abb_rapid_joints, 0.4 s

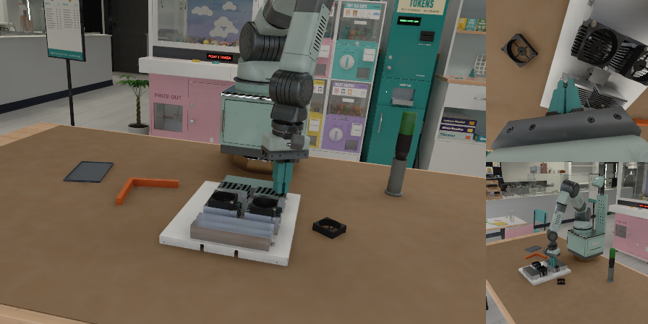R joints -34 47 -19 122 47 19 125, 377 95 85, 0 0 -100, 50 -87 0, 6. Camera 1210 152 428, -93 -17 -33, -20 98 7
MoveAbsJ [-34.4,46.5,-19.4,121.7,47.2,19.2,125.2], vmax, fine, tool0;
g_MoveTo 6.0;

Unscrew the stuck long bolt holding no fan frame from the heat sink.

MoveAbsJ [-31.3,45.8,-15.7,121.8,40.6,17.4,112.5], vmax, fine, tool0;
g_MoveTo 0.1;
